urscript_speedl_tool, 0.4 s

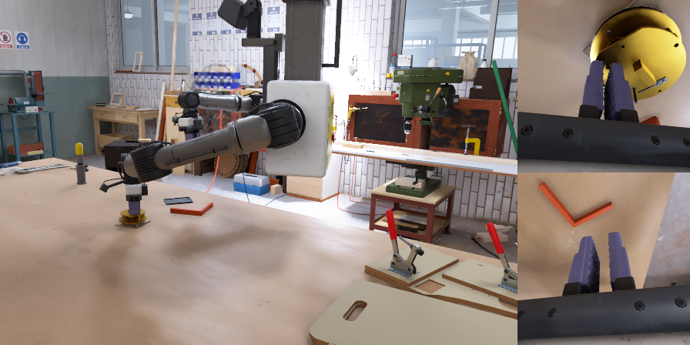R -270 293 1849, 7 100 -4, 53 0 85, 14. L -438 495 1552, 0 100 0, -25 0 97, 6. Base. Camera 557, 0 22 98, 100 -1 0

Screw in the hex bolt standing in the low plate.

speedl(in_tool([0.000, 0.000, 0.000, 0.00, 0.00, 0.00]), a=5) # right
rq_move(217) # right
speedl(in_tool([0.002, 0.000, -0.008, 0.00, 0.00, 0.01]), a=5) # left
rq_move(209) # left
set_base([0.000, 0.000, 0.000])
